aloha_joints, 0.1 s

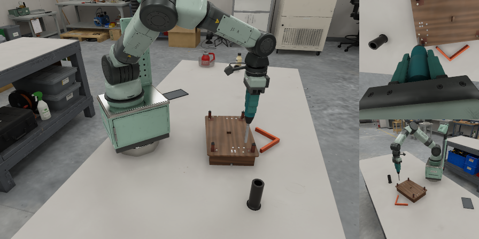R joints -7 46 60 96 -44 64 18, 354 327 278, 1 0 -100, -88 47 -1, 37. Camera 920 -245 697, -76 39 -52, 46 89 -2
[-0.115, 0.810, 1.045, 1.682, -0.774, 1.119, 0.312, 0.39]

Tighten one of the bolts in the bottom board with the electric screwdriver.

[-0.114, 0.809, 1.045, 1.681, -0.774, 1.120, 0.312, 0.00]
